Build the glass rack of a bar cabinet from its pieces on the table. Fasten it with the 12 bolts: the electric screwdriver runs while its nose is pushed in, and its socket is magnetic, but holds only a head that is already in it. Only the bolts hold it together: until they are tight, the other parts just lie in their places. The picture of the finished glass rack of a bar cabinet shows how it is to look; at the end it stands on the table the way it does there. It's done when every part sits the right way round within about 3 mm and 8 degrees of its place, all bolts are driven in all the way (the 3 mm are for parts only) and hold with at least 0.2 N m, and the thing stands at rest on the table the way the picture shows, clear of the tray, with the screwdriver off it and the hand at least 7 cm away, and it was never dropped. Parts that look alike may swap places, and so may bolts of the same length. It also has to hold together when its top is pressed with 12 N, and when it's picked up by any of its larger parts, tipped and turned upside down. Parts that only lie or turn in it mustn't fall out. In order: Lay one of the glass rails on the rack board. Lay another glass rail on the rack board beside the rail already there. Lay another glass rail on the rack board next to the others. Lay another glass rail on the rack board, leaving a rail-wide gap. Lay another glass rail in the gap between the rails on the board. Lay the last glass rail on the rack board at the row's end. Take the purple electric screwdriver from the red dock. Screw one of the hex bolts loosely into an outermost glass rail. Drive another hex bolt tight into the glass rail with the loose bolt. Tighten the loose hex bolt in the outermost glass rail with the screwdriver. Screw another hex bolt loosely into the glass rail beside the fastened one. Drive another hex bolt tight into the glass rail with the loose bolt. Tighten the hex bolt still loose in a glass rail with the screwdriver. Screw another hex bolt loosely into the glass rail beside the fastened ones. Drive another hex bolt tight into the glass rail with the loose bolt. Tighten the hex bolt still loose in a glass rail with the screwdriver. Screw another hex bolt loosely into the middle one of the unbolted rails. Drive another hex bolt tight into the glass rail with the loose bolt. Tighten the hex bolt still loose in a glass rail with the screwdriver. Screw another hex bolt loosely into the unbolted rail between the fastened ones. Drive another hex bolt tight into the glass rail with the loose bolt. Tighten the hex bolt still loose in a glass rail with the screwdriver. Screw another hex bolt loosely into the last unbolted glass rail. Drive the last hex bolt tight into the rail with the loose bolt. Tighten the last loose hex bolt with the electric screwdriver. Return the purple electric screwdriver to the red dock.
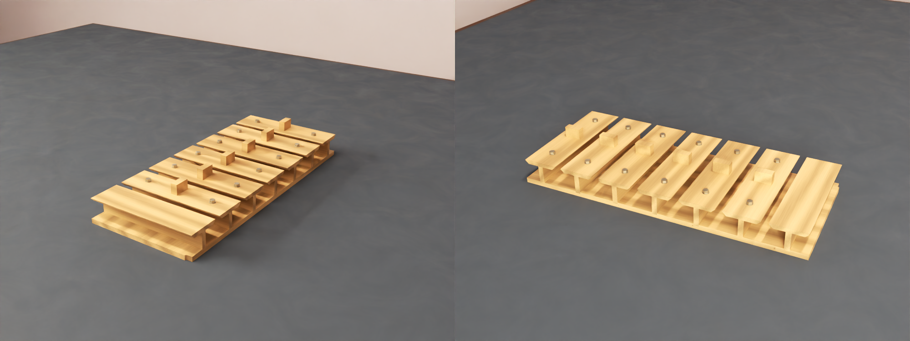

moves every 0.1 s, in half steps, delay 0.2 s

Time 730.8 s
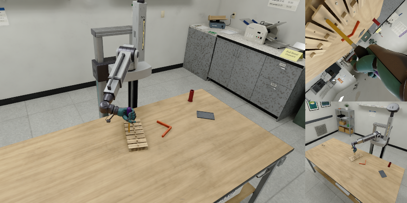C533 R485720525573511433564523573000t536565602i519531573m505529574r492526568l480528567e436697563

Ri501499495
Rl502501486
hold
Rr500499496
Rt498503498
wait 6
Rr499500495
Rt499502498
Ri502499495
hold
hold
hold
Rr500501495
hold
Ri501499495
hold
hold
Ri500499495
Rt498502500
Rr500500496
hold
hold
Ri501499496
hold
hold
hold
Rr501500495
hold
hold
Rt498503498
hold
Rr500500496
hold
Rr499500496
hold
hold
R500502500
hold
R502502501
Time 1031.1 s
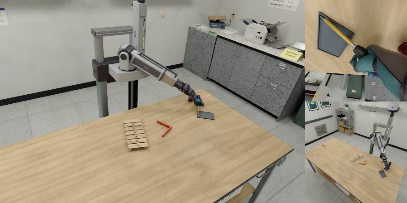C533 R632748636598505479499598521000t534566601i519531574m505529574r492527569l480528567e562708650

R500500496
Rt498503498i501499495
R500498496
hold
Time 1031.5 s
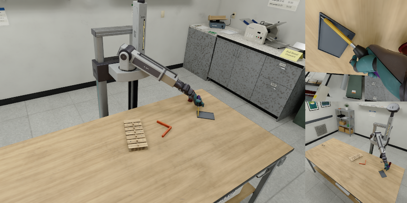C533 R632749636598505479499598521000t535565602i519531574m505529574r492526568l480528567e563708650

Rt499503498
Rr500499496
hold
hold
Rt498503499
hold
hold
hold
hold
hold
Rt499504498
hold
hold
Rr500500496
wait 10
Rt498504498
hold
hold
hold
hold
Rt498503497
hold
hold
hold
Rt498503499
hold
hold
Rt498503499
hold
hold
Rl502501485
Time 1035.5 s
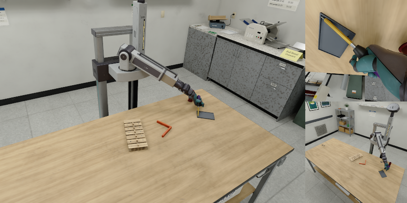C533 R632748635598506479499598521000t536565602i519531573m505529574r492526568l480528567e563708650

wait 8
Rr500501497
hold
R501498498
R502492501
R499478502r500500496
R497462501
R488448493504502502500t498501500
R471436475508504506500t499500500i500499495
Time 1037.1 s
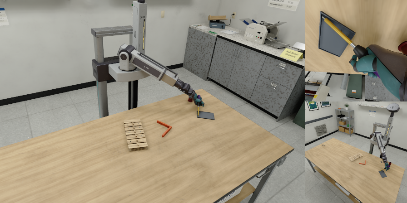C533 R632745636598505479499598521000t536565601i519531573m505529574r492527568l480528567e562704650

R452440459512508507500
R434460445517512507500
R425478436518512508500t498501500r500499496
R422484433518512508500
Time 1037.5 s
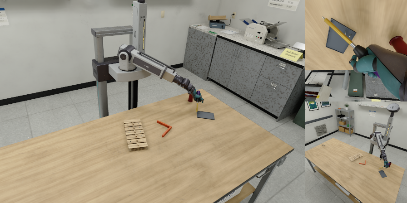C533 R625733630596511475497596528000t536564602i519531573m505529574r492526568l480528567e554692644

R422486433518514508500t498502499
R422486433519514506500t498502499
R427486431520514504500t497502499i501499496
R431486426520516504500t497503499
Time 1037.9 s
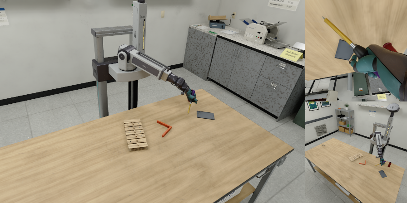C533 R607730616593519468495591542000t536564602i519531573m505529574r492526568l480528566e540687632

R433486422520516504500
R436488419521514502500l502501486
R436488419520514499500
R434488423518516499500
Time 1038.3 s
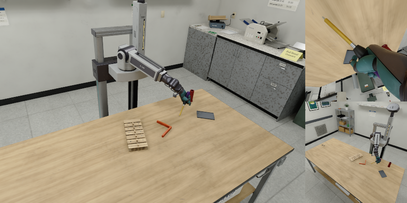C533 R592727600589526462499583556000t535565602i519532573m505529574r492526568l480528566e529683619

R430488428518516499500i502499496
R427488431519514497500t497503498
R422488431519514495500t497504498
R419488434519514495500
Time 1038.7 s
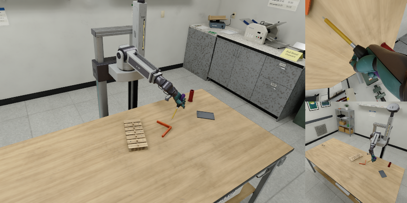C533 R577725584585530457507574567000t535564602i519532574m505529574r492526568l480528567e517681605

R417488440518514494500
R417488444516514494500
R416488448516514492500
R413488453519514491500t497504498i501498495
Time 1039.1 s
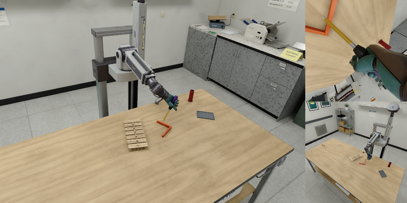C533 R559722570582532453518564575000t535565602i519532574m505529574r492526568l480528567e501680594

R415488450517512490500
R416488441515512489500r499500496
R419488434514510486500
R422490433512510486500t498504497
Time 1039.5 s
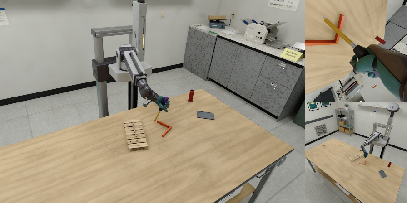C533 R541719559580532450530552580000t534565602i519531574m505529574r492526568l480528567e484681585

R422492431512510486500
R424492432512508486500
R424492434511506485500
R422490433509506484500r500500497
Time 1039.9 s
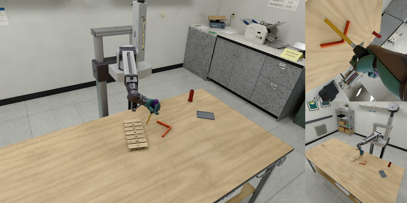C533 R523717545580528447540540583000t535566601i519531574m505529574r491526568l480528566e468684571

R422488433507504483500
R424488434505502483500
R424490434505502483500
R425490434505502483500
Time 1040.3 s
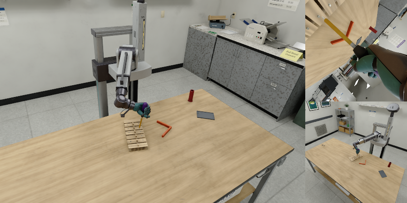C533 R506714531582521447547529583000t535566601i519531574m505529574r491526568l480528566e452687557

R437500444502500484500t497503499i502499495
R454516459501500487500
R475524477
R491522490
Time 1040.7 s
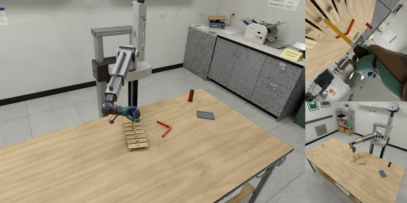C533 R491713518584511447550520584000t535565601i519531574m505529574r491526568l480528566e438694545

R501516498
R502508501r501500497
hold
R501498498502500501500
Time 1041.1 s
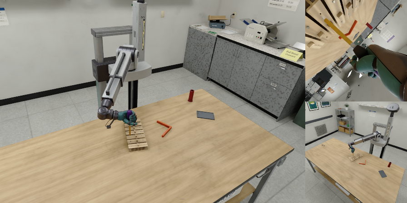C533 R489717516584509447551519584000t534565602i519532574m505529574r491526568l480528566e437697544

R501498498
hold
hold
Rt498503498r499500497
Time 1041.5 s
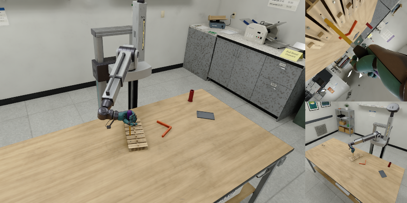C533 R489717516584510447551519584000t535565601i519531574m505529574r492526568l480528566e437697543

hold
hold
Ri501498495
hold
hold
Rt498503498
hold
Rt499503499
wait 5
Rt498503498
hold
hold
Ri501499494
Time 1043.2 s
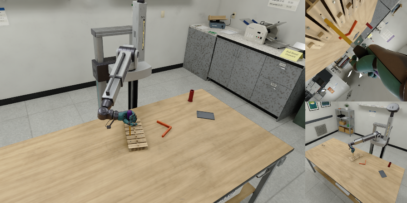C533 R489717516584510447551519584000t536565602i519531573m505529574r492526568l480528566e437697543

hold
Rr500500496
hold
Rt499503498
hold
Ri501499495
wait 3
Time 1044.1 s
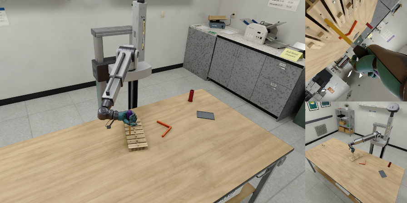C533 R489717516584510447551519584000t536565601i519531573m505529574r492526568l480528566e437697543

hold
hold
hold
hold
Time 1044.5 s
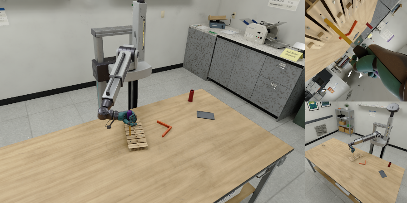C533 R489717516584510447551519584000t536565601i519531573m505529574r492526568l480528566e437697543

hold
hold
hold
Rt498503499
hold
Rr500500497
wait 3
R500502500
R499506502
R499506502
R499502502
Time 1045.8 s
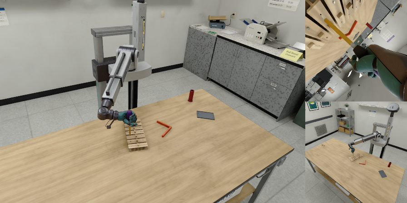C533 R489718516584510447551519584000t536565602i519531573m505529574r492526568l480528566e437698544

hold
hold
Rt498503498
hold
